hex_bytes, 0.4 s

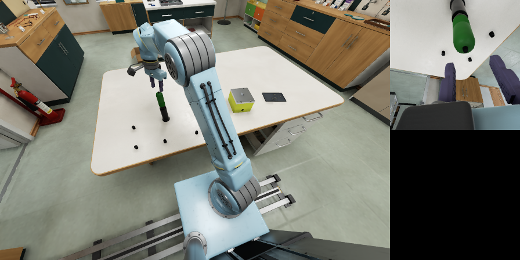R -204 397 555, -10 99 -13, 80 0 -60, 46. Base. Camera 1407, 0 82 58, 100 0 0

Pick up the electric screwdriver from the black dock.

8367DB87C8037F882358C800800800
